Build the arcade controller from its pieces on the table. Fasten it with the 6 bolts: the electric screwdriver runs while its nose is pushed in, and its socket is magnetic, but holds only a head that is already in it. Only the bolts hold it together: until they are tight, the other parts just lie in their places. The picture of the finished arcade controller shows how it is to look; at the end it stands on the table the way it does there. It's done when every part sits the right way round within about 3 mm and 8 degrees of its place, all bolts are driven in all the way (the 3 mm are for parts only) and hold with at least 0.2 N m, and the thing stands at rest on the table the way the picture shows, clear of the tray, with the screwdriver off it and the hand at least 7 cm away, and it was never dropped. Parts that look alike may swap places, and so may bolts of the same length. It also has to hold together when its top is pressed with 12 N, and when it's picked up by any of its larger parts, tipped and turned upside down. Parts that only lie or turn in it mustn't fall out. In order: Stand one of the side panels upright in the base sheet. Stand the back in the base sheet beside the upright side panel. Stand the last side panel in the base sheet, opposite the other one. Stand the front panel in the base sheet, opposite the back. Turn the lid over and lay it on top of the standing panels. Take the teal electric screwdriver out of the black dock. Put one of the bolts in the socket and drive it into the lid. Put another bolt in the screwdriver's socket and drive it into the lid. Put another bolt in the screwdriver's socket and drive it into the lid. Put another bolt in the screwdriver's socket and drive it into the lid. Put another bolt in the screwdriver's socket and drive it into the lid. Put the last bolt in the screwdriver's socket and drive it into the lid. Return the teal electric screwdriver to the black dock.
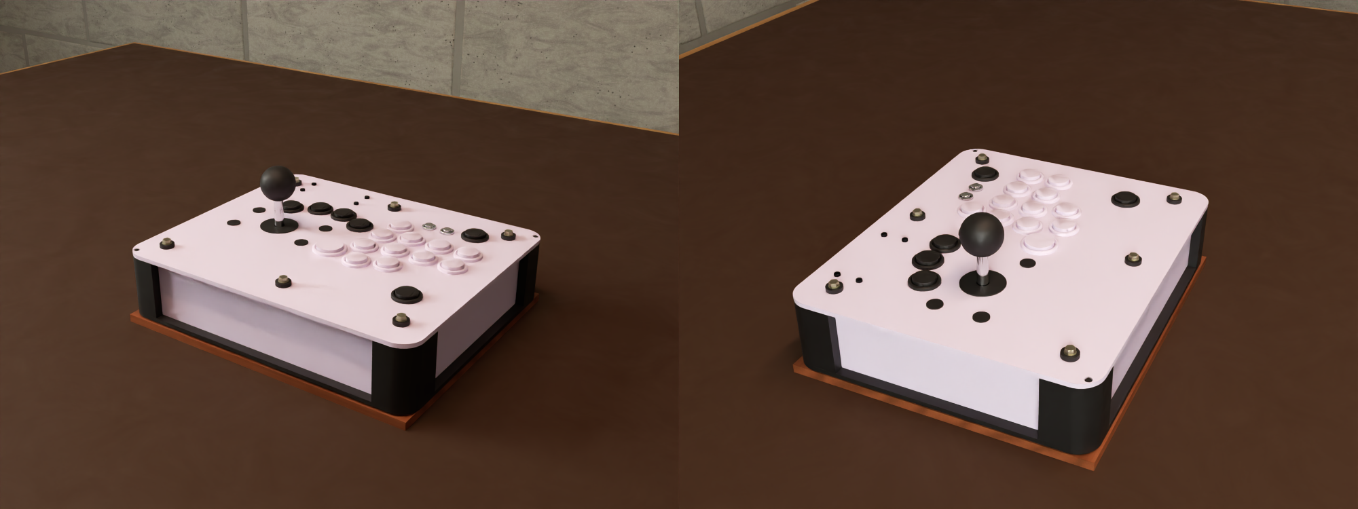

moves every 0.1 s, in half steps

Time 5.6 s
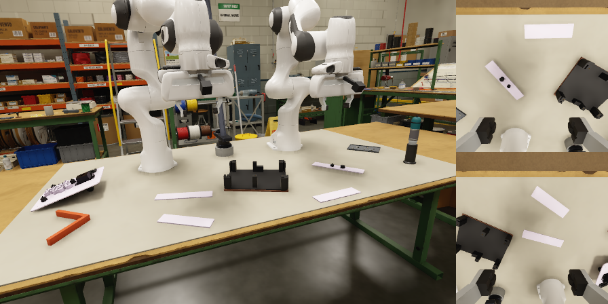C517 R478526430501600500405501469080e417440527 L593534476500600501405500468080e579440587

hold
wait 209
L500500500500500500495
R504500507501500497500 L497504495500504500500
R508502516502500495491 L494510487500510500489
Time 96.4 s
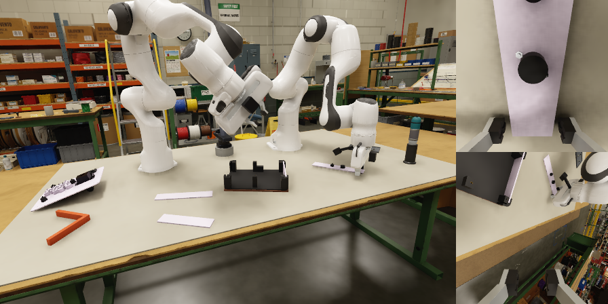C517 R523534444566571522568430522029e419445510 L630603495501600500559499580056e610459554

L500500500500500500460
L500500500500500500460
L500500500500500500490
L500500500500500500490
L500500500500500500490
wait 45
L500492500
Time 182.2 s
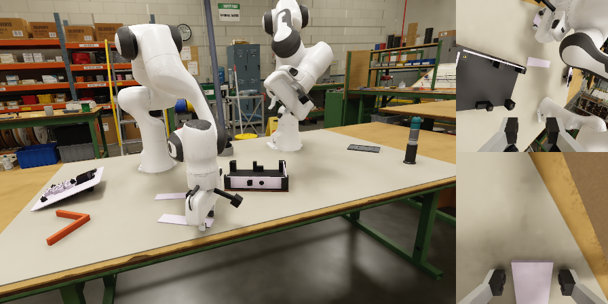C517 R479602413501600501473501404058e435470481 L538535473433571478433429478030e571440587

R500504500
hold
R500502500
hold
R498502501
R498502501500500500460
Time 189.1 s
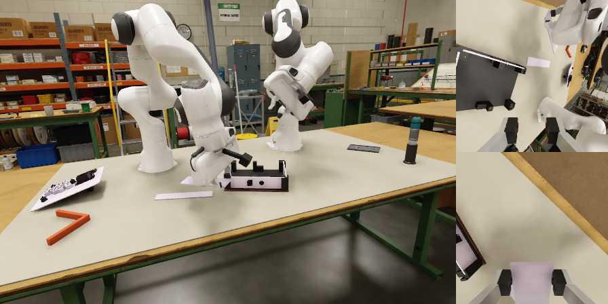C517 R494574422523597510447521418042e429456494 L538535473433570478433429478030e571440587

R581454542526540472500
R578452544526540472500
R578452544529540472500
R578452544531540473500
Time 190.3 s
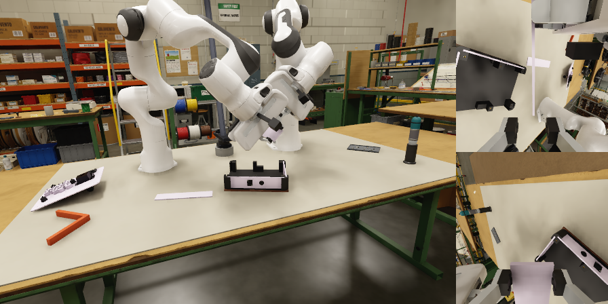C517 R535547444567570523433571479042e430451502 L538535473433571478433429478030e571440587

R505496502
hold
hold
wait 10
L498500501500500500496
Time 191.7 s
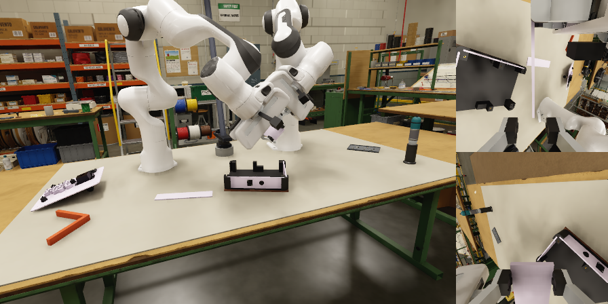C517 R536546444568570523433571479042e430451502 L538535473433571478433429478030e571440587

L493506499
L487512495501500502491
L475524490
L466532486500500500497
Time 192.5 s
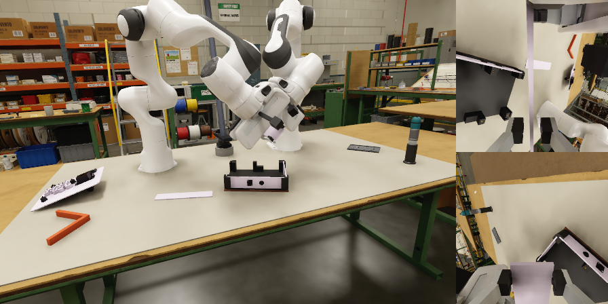C517 R536546444568570523433571479042e430451502 L529544470432570478433429478018e574442576

L494508496
hold
hold
L500500500501500502482
hold
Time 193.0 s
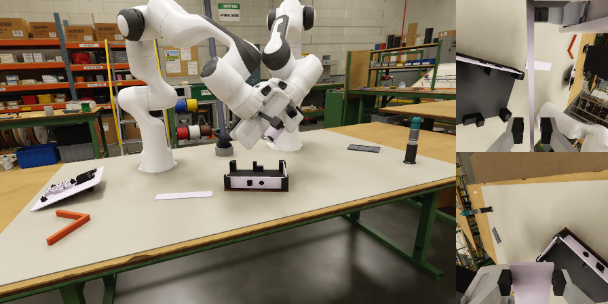C517 R536546444568570523433571479042e430451502 L528545470432570478434429478018e575442575

hold
hold
hold
hold
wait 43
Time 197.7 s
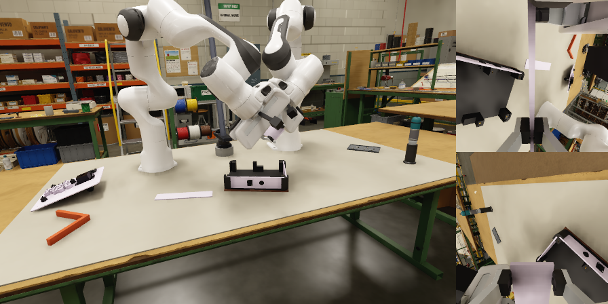C517 R536546444568570523433571479042e430451502 L528545470432570478434428477003e575442575

R500500500500500500518
hold
hold
hold
hold
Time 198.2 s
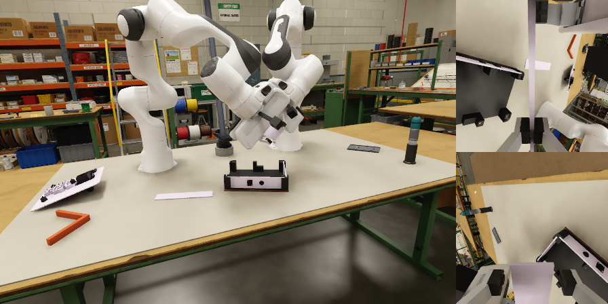C517 R536546444568570523433571479060e430451502 L528545470432570478434428477003e575442575

R495494498
R487484495 L500500500499500498500
R473470491 L494504505499500494500
R461460488 L487512513500504487500
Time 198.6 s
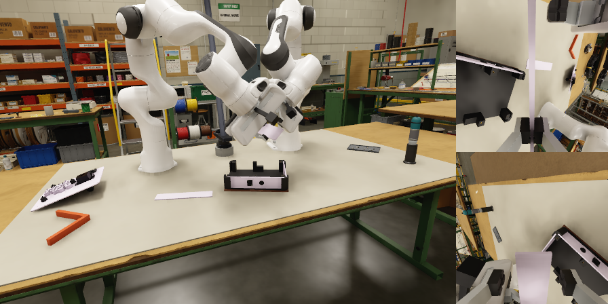C517 R532542443568570522433571479060e428450505 L528546471434572479432430478003e575442575

R460456486 L471522528498508474500
R465460488 L459532538498512461500
R476474492 L449536545498512454500
R484484495 L447538546498514454500
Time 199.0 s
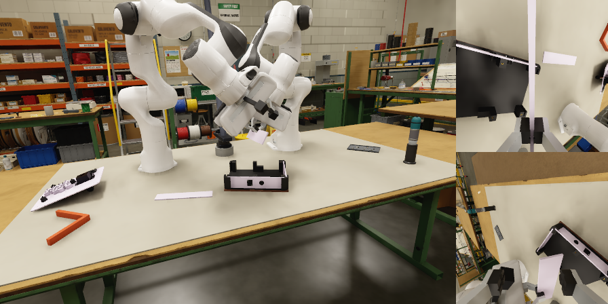C517 R525535441568570522433571479060e425446511 L519552479455588483413452485003e571442576

R492492497 L447538546497514457500
L450534543498514461500
L451532542501516462500e485506487
R500500500 L451536546504518458500
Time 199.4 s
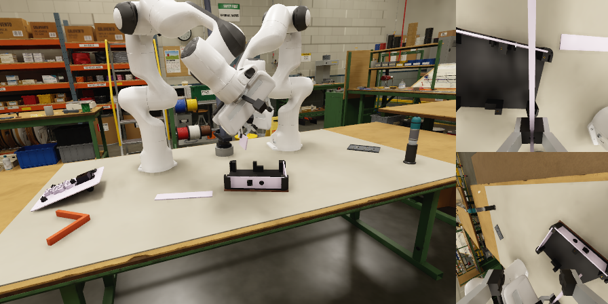C517 R524534440568570523433571479060e424446511 L510559487479597486403478493003e568443574

L444542554506520453500e467514474
L445548556507520450500
L450552552507520450500
L462554536505514464500
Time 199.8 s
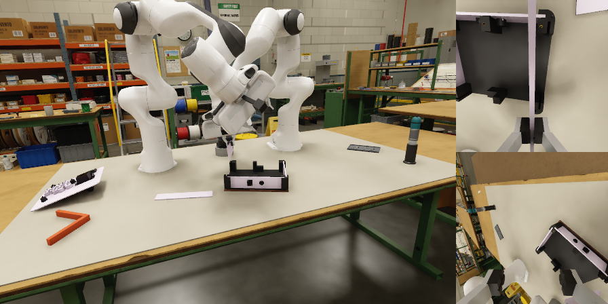C517 R524534440568570523433571479060e424446511 L497570499517598492402518509003e560447566

L478556520503508483500
L493548508502502495500
L497534504
L496516502
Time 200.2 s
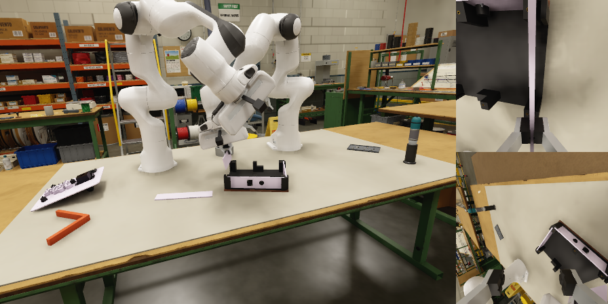C517 R524534440568570523433571479060e424446511 L496579501522597492403522511003e556452559

hold
hold
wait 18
L500502500
L502508499
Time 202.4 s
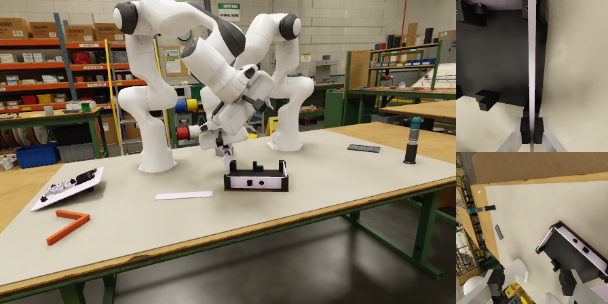C517 R524534440568570523433571479060e424446511 L496580501521597492403522511003e555453559

L504512498
L501512497
L499510498
L500508500
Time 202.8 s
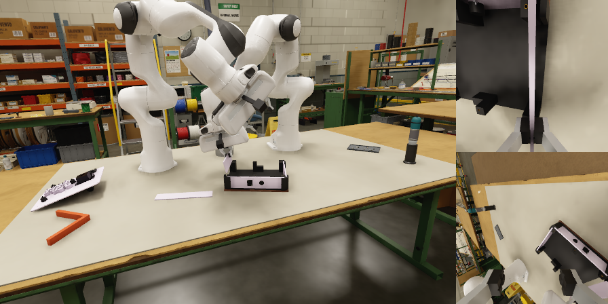C517 R524534440568570523433571479060e424446511 L496582500521597492403522511003e555454557

L500506500
L499504503
L497504504502500499500
L499504503504500500500
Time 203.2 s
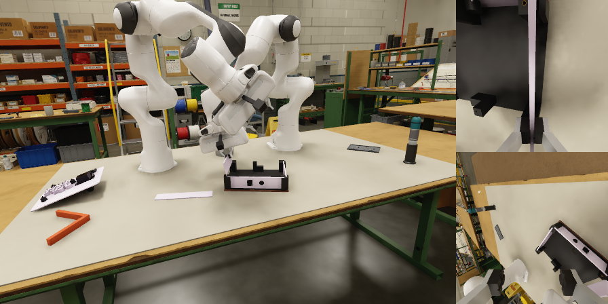C517 R524534440568570523433571479060e424446511 L496583501522597493403522511003e554454557

L499502503506500499500
L498502501507500501500
L500504500509502505500
L500502500507502510500
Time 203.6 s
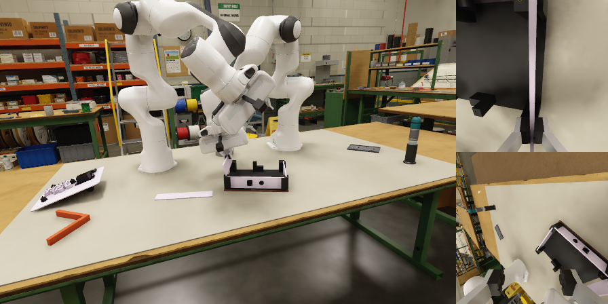C517 R524534440568570523433571479060e424446511 L496584501520598498403521513003e555455555

L503502501504502512500
L503502501502502513500
L503502501503500514500
L504502500503500514500
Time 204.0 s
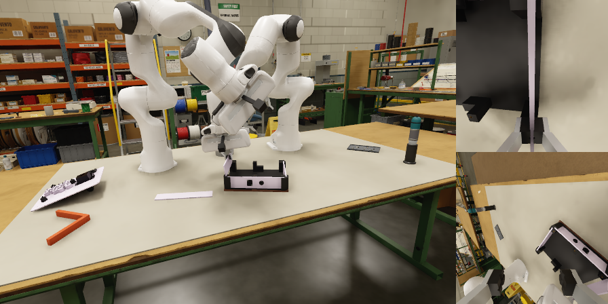C517 R524534440568570523433571479060e424446511 L496584501511599500402511514003e558454555

L504502500502500513500
L504500500501500511500
L504500500503500510500
L504502498504500507500
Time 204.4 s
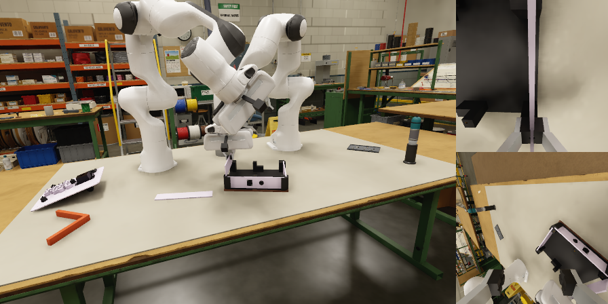C517 R524534440568570523433571479060e424446511 L497584501502600501401502514003e560454555

L502502499502500504500
L502504499
L502506499
L502508499500498500500
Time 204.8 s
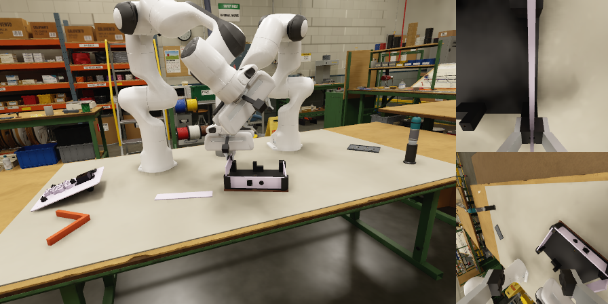C517 R524534440568570523433571479060e424446511 L497585501500600502401500514003e561454554

L500506500
hold
L500500500500500500500
hold
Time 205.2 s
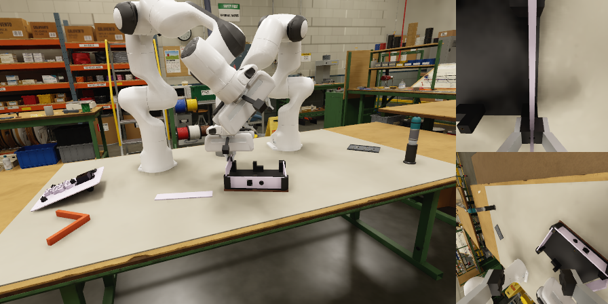C517 R524534440568570523433571479060e424446511 L497586501500600502401500514003e560454553

hold
L500500500
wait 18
L500502500
L500506500
L500512500
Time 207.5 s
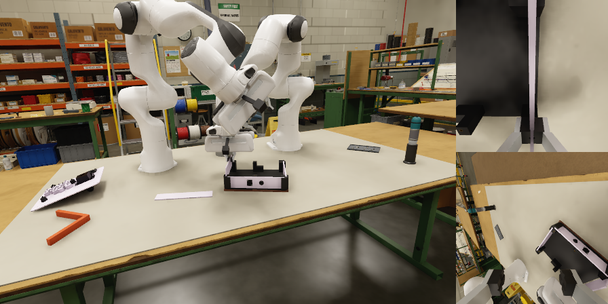C517 R524534440568570523433571479060e424446511 L497587500500600502401500514003e560455553

L500518500
L500522500
L502524499
L500522500
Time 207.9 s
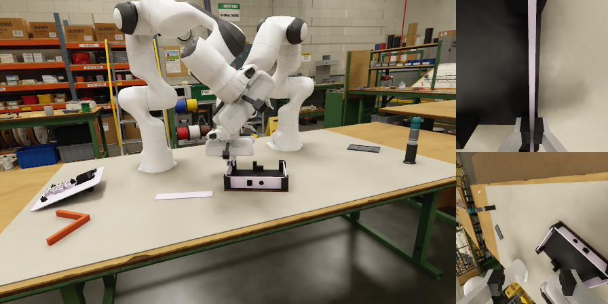C517 R524534440568570523433571479060e424446511 L497592500500600502401500514003e559457550

L500518500
L500514500
L502510499
L500504500500500500519
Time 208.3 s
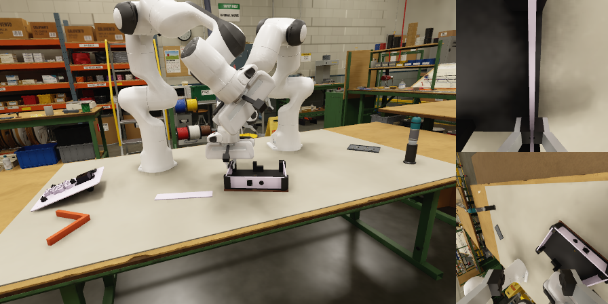C517 R524534440568570523433571479060e424446511 L497594500500600502401500514003e558459548

hold
hold
hold
hold
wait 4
